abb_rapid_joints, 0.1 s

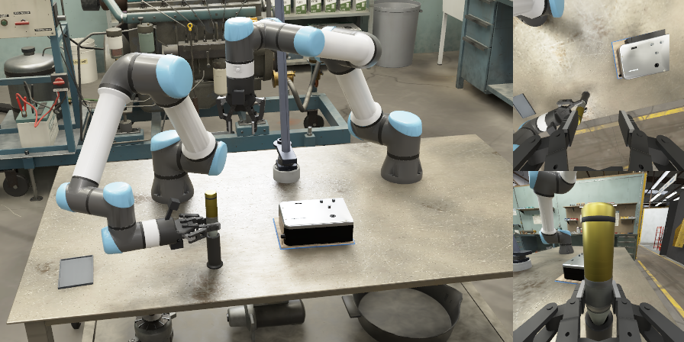R joints -29 34 101 46 39 1, 534 -314 138, -17 98 -1, 98 17 0, 33. L joints 48 35 39 74 90 33, 441 -204 388, 0 0 -100, 26 97 0, 58. Camera 2127 -376 1045, -90 11 -43, 14 99 -3
T_ROB_R: MoveAbsJ [-28.7,33.8,101.2,45.5,38.8,0.8], vmax, fine, tool0;
T_ROB_R: g_MoveTo 32.8;
T_ROB_L: MoveAbsJ [48.0,34.6,38.5,73.5,89.8,32.9], vmax, fine, tool0;
T_ROB_L: g_MoveTo 58.2;

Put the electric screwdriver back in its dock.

T_ROB_R: MoveAbsJ [-28.7,34.2,101.3,46.1,38.8,0.8], vmax, fine, tool0;
T_ROB_R: g_MoveTo 23.0;
